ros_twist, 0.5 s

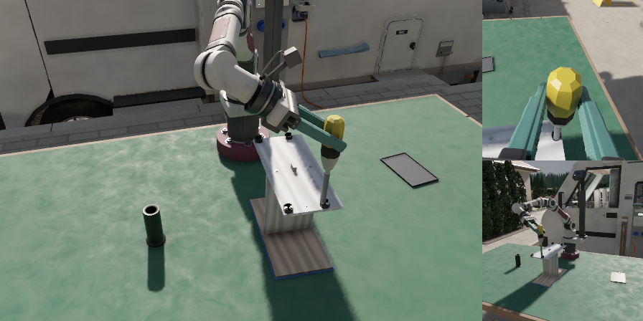R 530 21 353, 24 82 -52, 96 -29 0, 33. Camera 1079 -308 745, -78 22 -58, 27 96 0

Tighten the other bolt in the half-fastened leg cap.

twist: {linear: {x: 0.000, y: 0.000, z: -0.007}, angular: {x: 0.00, y: 0.00, z: 0.00}}
gripper: {position: 0.000}
